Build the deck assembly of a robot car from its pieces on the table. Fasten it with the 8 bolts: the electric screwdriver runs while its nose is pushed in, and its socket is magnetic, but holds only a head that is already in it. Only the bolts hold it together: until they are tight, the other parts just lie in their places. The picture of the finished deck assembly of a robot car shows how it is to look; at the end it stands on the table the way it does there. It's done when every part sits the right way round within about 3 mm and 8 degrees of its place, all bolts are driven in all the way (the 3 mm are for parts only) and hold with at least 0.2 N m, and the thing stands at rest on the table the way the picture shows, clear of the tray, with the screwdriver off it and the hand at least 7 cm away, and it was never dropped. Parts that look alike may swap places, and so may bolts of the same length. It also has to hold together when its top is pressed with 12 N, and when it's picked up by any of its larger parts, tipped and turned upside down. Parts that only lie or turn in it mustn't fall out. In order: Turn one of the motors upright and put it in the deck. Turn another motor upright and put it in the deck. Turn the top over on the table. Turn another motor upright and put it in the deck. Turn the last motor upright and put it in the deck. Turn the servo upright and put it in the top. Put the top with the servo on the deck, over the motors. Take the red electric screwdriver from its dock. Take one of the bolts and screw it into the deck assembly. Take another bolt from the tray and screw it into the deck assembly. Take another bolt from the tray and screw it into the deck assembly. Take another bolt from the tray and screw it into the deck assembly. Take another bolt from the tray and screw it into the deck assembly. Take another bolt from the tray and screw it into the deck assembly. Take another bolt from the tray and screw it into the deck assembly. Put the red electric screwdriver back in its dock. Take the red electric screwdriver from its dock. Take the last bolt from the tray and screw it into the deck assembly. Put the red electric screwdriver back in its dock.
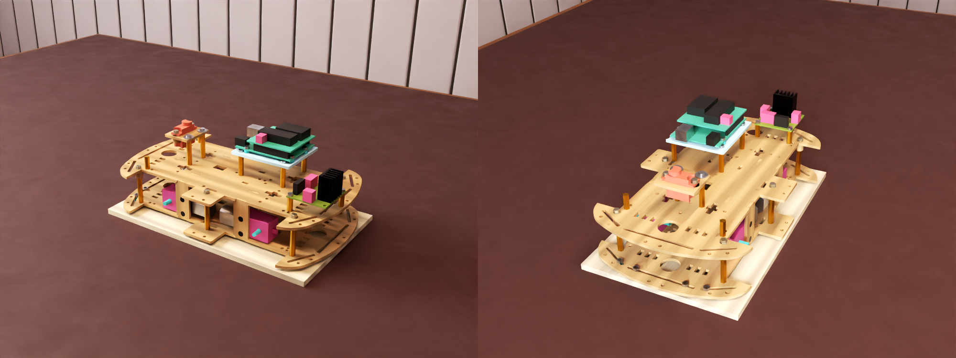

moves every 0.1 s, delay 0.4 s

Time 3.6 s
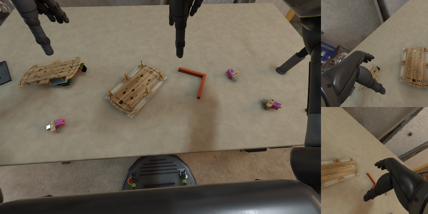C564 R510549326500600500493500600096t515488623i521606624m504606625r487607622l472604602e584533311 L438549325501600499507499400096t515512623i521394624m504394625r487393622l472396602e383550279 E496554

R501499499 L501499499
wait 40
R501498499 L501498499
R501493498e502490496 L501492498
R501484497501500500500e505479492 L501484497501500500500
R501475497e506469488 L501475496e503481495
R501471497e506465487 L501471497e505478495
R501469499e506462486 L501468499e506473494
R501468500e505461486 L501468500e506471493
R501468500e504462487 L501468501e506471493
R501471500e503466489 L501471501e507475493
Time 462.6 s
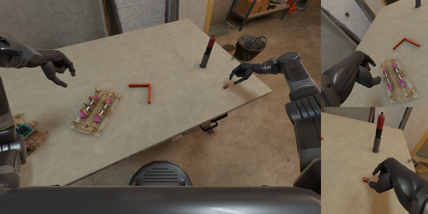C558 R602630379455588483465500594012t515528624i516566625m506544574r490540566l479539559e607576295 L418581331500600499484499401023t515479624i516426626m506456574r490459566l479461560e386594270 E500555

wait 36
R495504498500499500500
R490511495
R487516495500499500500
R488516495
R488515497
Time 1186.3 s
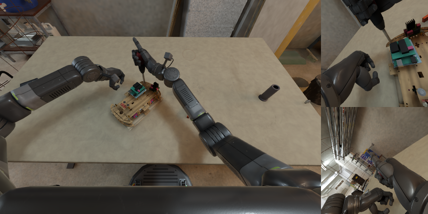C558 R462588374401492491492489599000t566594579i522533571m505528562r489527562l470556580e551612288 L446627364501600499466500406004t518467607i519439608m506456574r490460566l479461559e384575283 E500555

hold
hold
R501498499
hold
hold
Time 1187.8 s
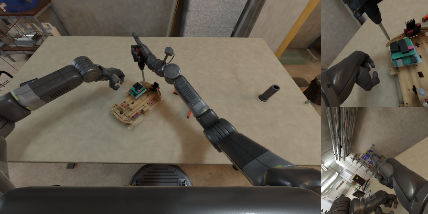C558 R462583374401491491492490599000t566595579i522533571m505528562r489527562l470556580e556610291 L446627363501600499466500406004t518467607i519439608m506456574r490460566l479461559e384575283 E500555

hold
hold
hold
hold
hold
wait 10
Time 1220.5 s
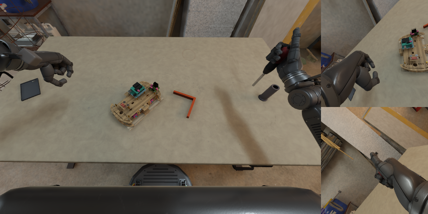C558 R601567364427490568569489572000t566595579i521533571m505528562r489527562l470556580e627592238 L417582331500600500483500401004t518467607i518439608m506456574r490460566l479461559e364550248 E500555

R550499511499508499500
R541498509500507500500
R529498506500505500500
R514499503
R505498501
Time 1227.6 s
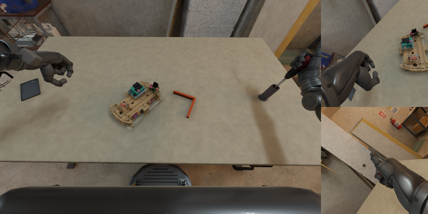C558 R638581372443490581582489556000t566595579i521533571m505528562r489527562l470556580e632580244 L417582331500600500483500401004t518467607i518439608m506456574r490460566l479461559e364550248 E500555

R499519500
R500513500
hold
hold
hold
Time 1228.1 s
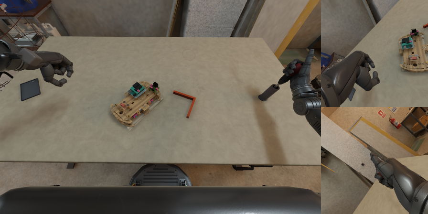C558 R638591372443490581582489556000t566595579i521533571m505528562r489527562l470556580e630583246 L417582331500600500483500401004t518467607i518439608m506456574r490460566l479461559e364550248 E500555

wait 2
R499499500
R499500500
R499502500
R500503500
R500503500
R499503500
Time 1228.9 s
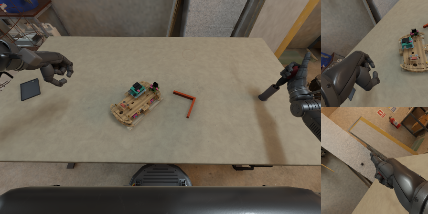C558 R638594372443490581582489556000t566595579i521533571m505528562r489527562l470556580e630585247 L417582331500600500483500401004t518467607i518439608m506456574r490460566l479461559e364550248 E500555

R499503500
R499503500
R499502500
R499502500
R499502500
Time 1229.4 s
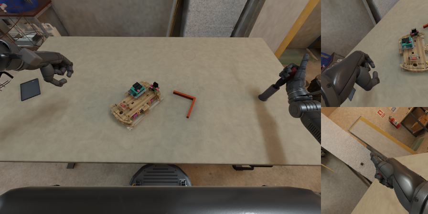C558 R638596372443490581582490556000t566595579i521533571m505528562r489527562l470556580e629586247 L417582331500600500483500401004t518467607i518439608m506456574r490460566l479461559e364550248 E500555

R499503500
R499503500
hold
hold
R499498500499500500500
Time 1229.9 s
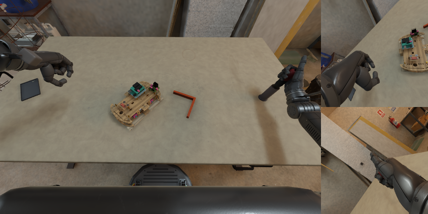C558 R638598372443490581582489556000t566595579i521533571m505528562r489527562l470556580e629586248 L417582331500600500483500401004t518467607i518439608m506456574r490460566l479461559e364550248 E500555

hold
hold
hold
R500499500t499501500i500501499m500502499r500502498
Ri500509514m500508519r500508517l500503504
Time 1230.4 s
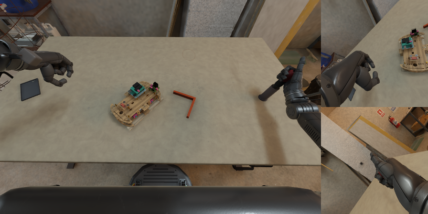C558 R638599372443491581582490556000t566595579i521533571m505528562r489527562l470556580e628587248 L417582331500600500483500401004t518467607i518439608m506456574r490460566l479461559e364550248 E500555

Ri501528527m500528540r499528536l499507506
Ri501539528m500548543r498544537l499509507
Ri502534518m500542527r498540522l499509507
Rr499524509
Ri501510502m500512502r499510503
Rm500507501
hold
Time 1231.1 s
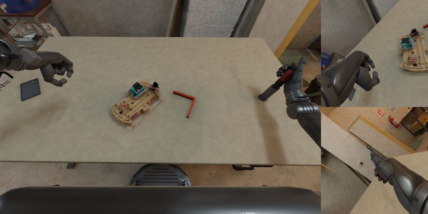C558 R638599372443491581582490556000t565596579i522559598m505555601r488553597l469563587e629587248 L417582331500600500483500401004t518467607i518439608m506456574r490460566l479461559e364550248 E500555

hold
hold
hold
R499499500
hold
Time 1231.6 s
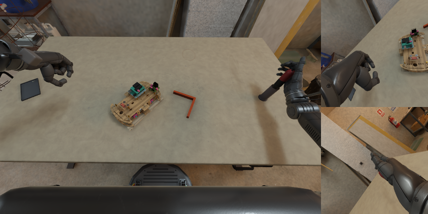C558 R638599372443491581582490556000t565596579i524581605m505584611r487578606l468568591e629586248 L417582331500600500483500401004t518467607i518439608m506456574r490460566l479461559e364550248 E500555

hold
Rt500500501i500504502m500501500
Rt501498502i502521508m500513506r500505503l500501501
Rt503495504i506546503m500539508r498525509l498511506
Rt504494505i509553490m500558495r494550503l491532507
Rt504495504i508539480m501553480r491558485l486545496
Rt502497503m500530480l486540484
Rt500498502i502505493
Rm500504496r499506494l497507491
hold
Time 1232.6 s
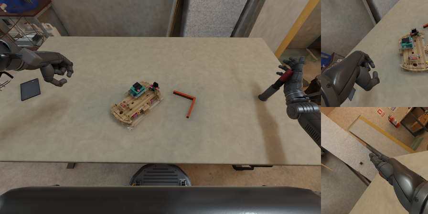C558 R638599372443491581582490557021t567591583i530628609m505626619r484607615l465584599e629586248 L417582331500600500483500401004t518467607i518439608m506456574r490460566l479461559e364550248 E500555

hold
R503498498
R512494493
R520489489
R524485487
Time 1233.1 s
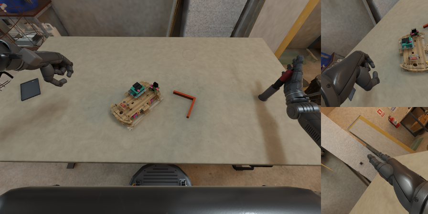C558 R638599372443491581582490556048t569588587i534643597m505657598r477647594l451622585e629586248 L417582331500600500483500401004t518467607i518439608m506456574r490460566l479461559e364550248 E500555

R523479488
R519469490
R515460492
R512456494
R511459495
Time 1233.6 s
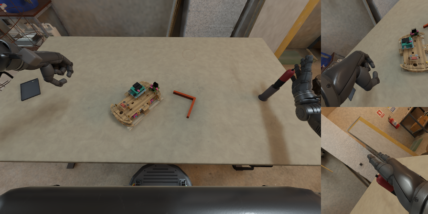C558 R645595369443491582582490556048t569588587i534643597m505657598r477647595l451622585e632581246 L417582331500600500483500401004t518467607i518439608m506456574r490460566l479461559e364550248 E500555

R509466496
R505478497
R502489499
hold
hold
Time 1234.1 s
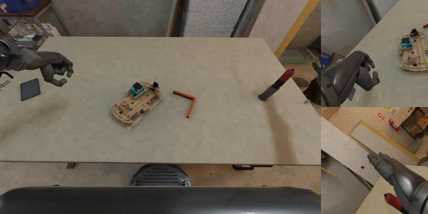C558 R653577365443491582582490556048t569588587i534643597m506657598r477647595l451622585e637565242 L417582331500600500483500401004t518467607i518439608m506456574r490460566l479461559e364550248 E500555

hold
hold
hold
hold
hold
hold
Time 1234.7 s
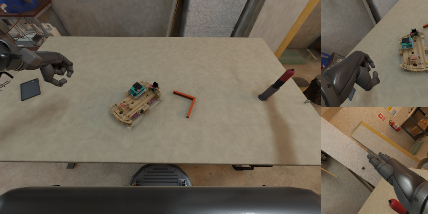C558 R655572364443491581582490556048t569588587i534643597m506657598r477647595l451622585e638559242 L417582331500600500483500401004t518467607i518439608m506456574r490460566l479461559e364550248 E500555

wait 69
R499500500
R496509498499504500500e499510494
R492522496498508501500
R489533494496510502500
R489535493496511502500
R490534493496512502500
R491527494497509501500
R490521496498506501500
R491518498498506500500e437574517
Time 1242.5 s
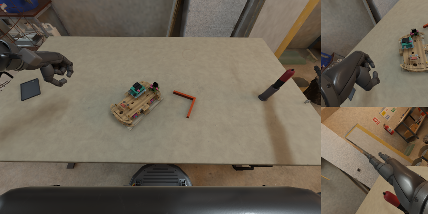C558 R653581362452493588588493547048t569588587i534643597m506657598r477647595l451622585e636568237 L417582331500600500483500401004t518467607i518439608m506456574r490460566l479461559e364550248 E500555

R492521498497506501500
R493521498497507501500
R493521497497507501500
R493522497498507502500
R496515498
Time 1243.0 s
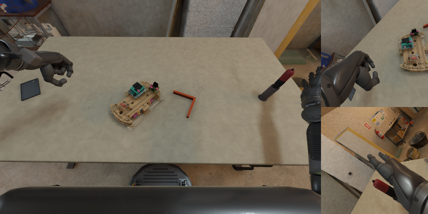C558 R649594360465496594594497534048t569588587i534643597m506657598r477647595l451622585e614607235 L417582331500600500483500401004t518467607i518439608m506456574r490460566l479461559e364550248 E500555

R498506500499502500500
hold
R500500500
hold
hold
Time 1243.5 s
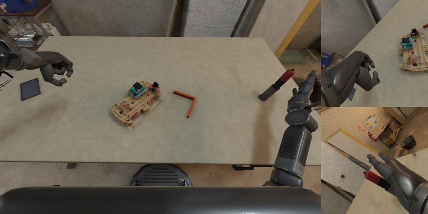C558 R647603358475499597597500525048t569588587i534643597m506657598r477647595l451622585e594622241 L417582331500600500483500401004t518467607i518439608m506456574r490460566l479461559e364550248 E500555

hold
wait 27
R497499504
R493500509
R490500513
R490501514
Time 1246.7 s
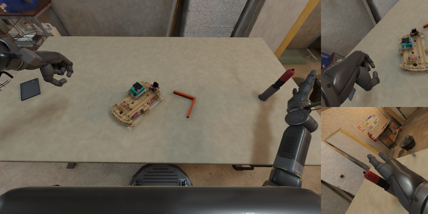C558 R647604358475500597597500525048t569588587i534643597m506657598r477647595l451622585e594622242 L417582331500600500483500401004t518467607i518439608m506456574r490460566l479461559e364550248 E500555

R489501514
R489500514
R489500513500500501500
R490499513
R493500509
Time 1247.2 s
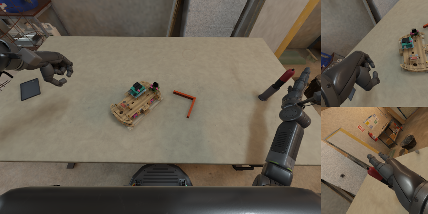C558 R643604363475500597597500525048t569588587i534643597m506657598r477647595l451622585e590623246 L417582331500600500483500401004t518467607i518439608m506456574r490460566l479461559e364550248 E500555

R497500505
Rl499503496
Rl499503495
Rl499503495
Rl500501499
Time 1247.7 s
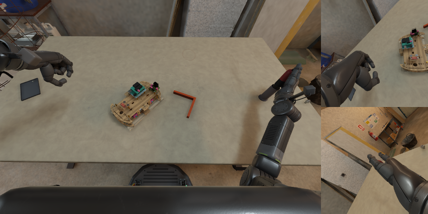C558 R638604369475500597597501525048t569588587i534643597m506657598r477647595l451622585e585624253 L417582331501600500483500401004t518467607i518439608m506456574r490460566l479461559e364550248 E500555

Ri500502497
Rt499501499i498493506m500496505r500500499l499501498
Rt498504497i493470516m500476518r502489510l501498502
Rt496506496i491449510m499448520r506464519l507481515
Rt496507494i492451498m499442506r508443511l513462515
Rm500460496r507450497l514455505
Rm500482495r503472492l509469495
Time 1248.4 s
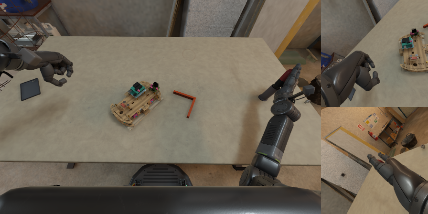C558 R638604369475500597597501525046t569588587i533641600m506656599r477646596l451624582e584624253 L417582331501600500483500401004t518467607i518439608m506456574r490460566l479461559e364550248 E500555

Rt499500500i500496497m500492497l504483493
R498499499500500500500t499500500r500497499l503489495
Rl503490495
Ri500495498m500494497r501494497l502491496
Ri499487493m500485492r501486492l501495499
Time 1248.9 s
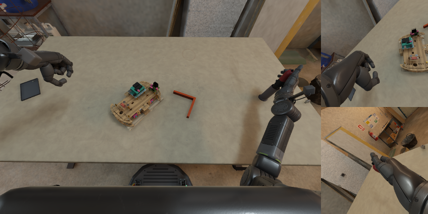C558 R638604369475500597597501525000t565595580i523583607m505589614r486582607l466579595e585624253 L417582331500600500483500401004t518467607i518439608m506456574r490460566l479461559e364550248 E500555

Rt499501500i499487493m500486492r501487492l500497500
Ri499488492m500487491r500488491l500498500
Ri500490491m500489490r500490490
Ri500501501m500490489r500491490
Rm500492489r500501501
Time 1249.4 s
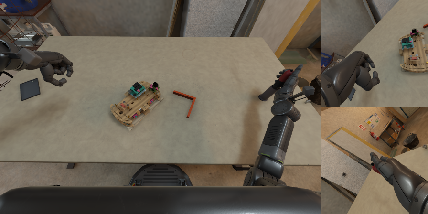C558 R638604369474499597597499526000t565595580i523574602m505577608r487572602l468570591e586624252 L417582331500600500483500401004t518467607i518439608m506456574r490460566l479461559e364550248 E500555

R499500498i500499499m500499499r501499499l501494495
Ri500498498m501499499
Ri500497498m501499498
Ri500497497r500498498
Rm500498497r500498497l501495497
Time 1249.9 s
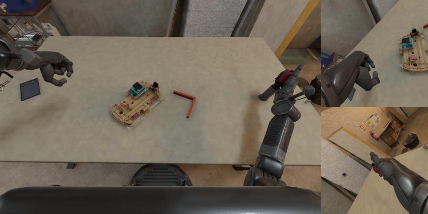C558 R638604369474499597597499526000t566595579i522566597m504560593r487558592l467570592e587624252 L417582331500600500483500401004t518467607i518439608m506456574r490460566l479461559e364550248 E500555

Ri500497497r500498497
Ri500497497m500498497r500498497
hold
hold
Rm500499497
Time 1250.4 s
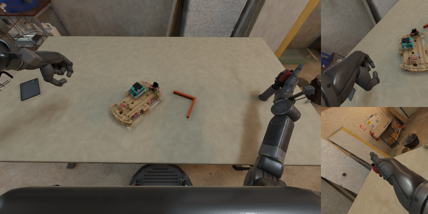C558 R638604369474499597597499526000t567595579i522562594m505559593r488557592l468568589e587624252 L417582331500600500483500401004t518467607i518439608m506456574r490460566l479461559e364550248 E500555

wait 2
Rm500499498
R499500498
R498500500
R497500501r500499498
Rm500499497
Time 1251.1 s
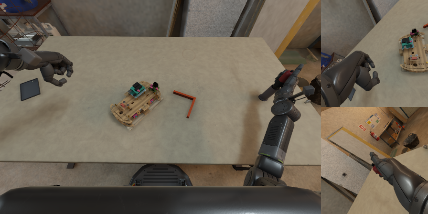C558 R638604369474499597597499526000t567594579i522561593m505557592r488556591l468567589e587624252 L417582331500600500483500401004t518467607i518439608m506456574r490460566l479461559e364550248 E500555

Rr500499498
hold
Ri500498498m500499498
Rr500499498
hold
Rm499499497
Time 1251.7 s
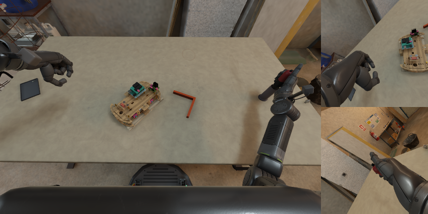C558 R638604370474499597597499526000t567595579i522560593m505557592r488556590l468566589e586624253 L417582331500600500483500401004t518467607i518439608m506456574r490460566l479461559e364550248 E500555

Ri500498497r500499498
hold
Rm500499498
Rr500499498
hold
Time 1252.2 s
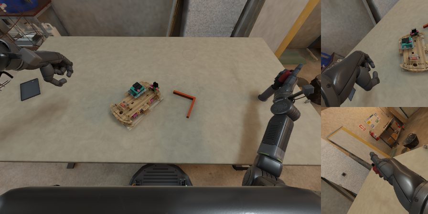C558 R638604370474500597597499526000t567594579i522560593m505556592r488555590l468566588e586624253 L417582331500600500483500401004t518467607i518439608m506456574r490460566l479461559e364550248 E500555

Rm501499498
hold
R498499500
R500495502m500499497
R501490503
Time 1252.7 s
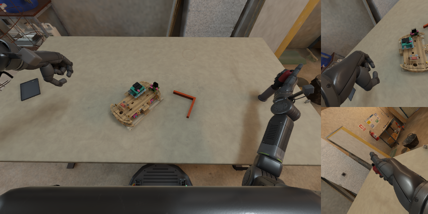C558 R638604370474500597597499526000t567595579i523559593m505555591r488554590l468566588e586624253 L417582331500600500483500401004t518467607i518439608m506456574r490460566l479461559e364550248 E500555

R501482503
R501478502m500499498r500499498
R502475502i499498498
R502476501
R502474501m500499497r500499498
